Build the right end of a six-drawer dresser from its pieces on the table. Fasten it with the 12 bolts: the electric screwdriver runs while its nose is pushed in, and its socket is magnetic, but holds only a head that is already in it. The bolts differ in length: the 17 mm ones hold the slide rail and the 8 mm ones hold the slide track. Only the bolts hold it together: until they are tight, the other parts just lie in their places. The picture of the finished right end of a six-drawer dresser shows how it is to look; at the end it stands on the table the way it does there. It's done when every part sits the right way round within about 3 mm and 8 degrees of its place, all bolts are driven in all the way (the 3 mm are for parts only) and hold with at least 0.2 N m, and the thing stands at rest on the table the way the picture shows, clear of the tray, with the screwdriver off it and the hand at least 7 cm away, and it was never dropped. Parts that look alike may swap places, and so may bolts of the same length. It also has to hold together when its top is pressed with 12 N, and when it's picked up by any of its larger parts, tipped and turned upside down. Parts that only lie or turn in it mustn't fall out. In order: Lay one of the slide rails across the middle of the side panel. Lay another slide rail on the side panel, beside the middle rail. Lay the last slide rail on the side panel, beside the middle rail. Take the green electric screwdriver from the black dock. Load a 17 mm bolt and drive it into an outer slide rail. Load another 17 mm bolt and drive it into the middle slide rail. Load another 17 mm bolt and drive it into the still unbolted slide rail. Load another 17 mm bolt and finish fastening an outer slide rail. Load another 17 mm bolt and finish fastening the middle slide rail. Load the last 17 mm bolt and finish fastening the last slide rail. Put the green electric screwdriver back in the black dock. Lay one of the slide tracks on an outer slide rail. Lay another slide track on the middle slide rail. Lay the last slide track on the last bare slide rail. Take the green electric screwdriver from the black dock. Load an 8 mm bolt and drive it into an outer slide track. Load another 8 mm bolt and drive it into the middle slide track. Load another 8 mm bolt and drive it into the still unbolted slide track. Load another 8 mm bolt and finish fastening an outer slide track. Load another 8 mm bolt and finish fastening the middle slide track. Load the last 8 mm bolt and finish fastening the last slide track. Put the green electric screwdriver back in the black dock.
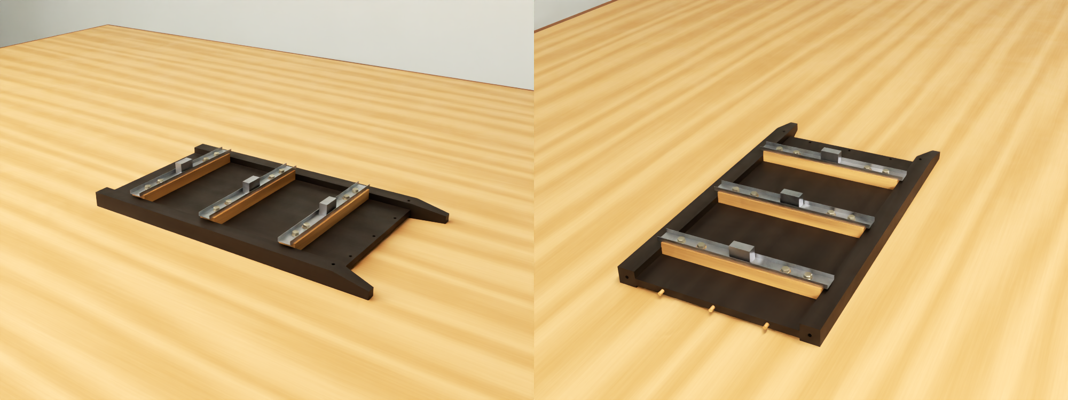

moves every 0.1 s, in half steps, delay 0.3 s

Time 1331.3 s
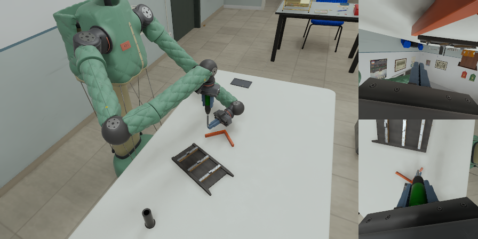C541 R523688491501600501412500547031e422652418 L523730493416517448552494415002e513717636

hold
hold
L500496503
hold
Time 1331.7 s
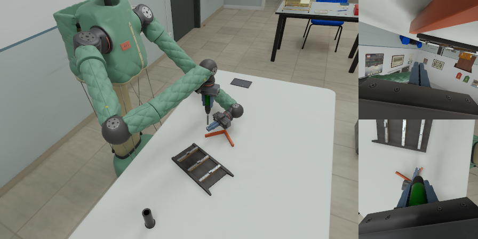C541 R523688491501600501412500547031e422652418 L522730491416514447553500415002e512718634

hold
hold
hold
hold
hold
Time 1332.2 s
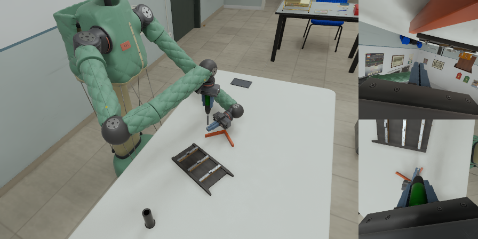C541 R523688491501600501412500547031e422652418 L522730490416514447553500415002e512718633

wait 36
R498500504
R497508502
R496516501
R497514500
R497512500
R498508501
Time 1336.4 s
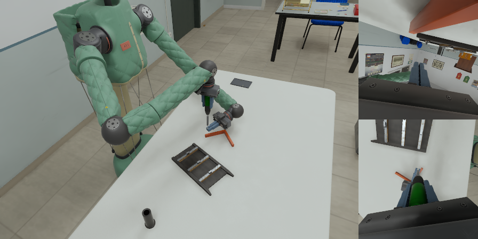C541 R523690491501600501412500547031e422653418 L522730490416514447553500415002e512718633

R500506503
R500504503
R500504503
R498504504
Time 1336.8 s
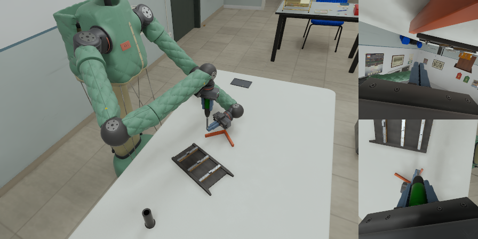C541 R522693491501600501412500547031e421654418 L522730490416514447553500415002e512718633

R500506503
R501508504
R501508504
hold
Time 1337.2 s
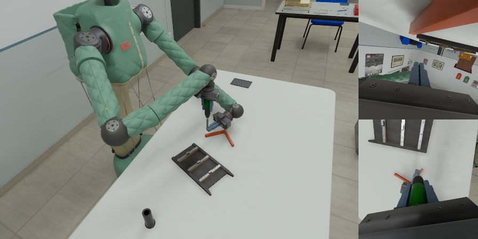C541 R523694491501600501412500547031e420655418 L522730490416515447553500415002e512718633

R500500503
R500494503
R498492504
R498494504
